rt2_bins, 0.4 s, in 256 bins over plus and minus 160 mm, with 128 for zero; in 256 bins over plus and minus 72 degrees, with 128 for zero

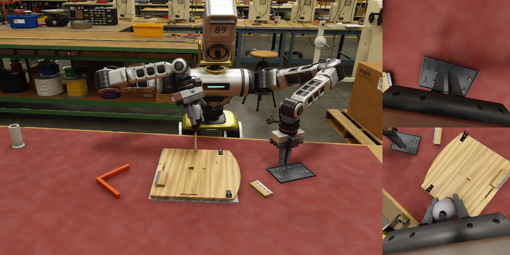R 345 -90 165, 30 30 -91, 71 -71 0, 33. L 426 228 36, 0 0 -100, -36 93 0, 10. Base. Camera 1408 -137 628, -91 2 -42, 2 100 0

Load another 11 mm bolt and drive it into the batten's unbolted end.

0 128 128 125 128 128 128 201 128 128 128 128 128 128 231 128 128 128
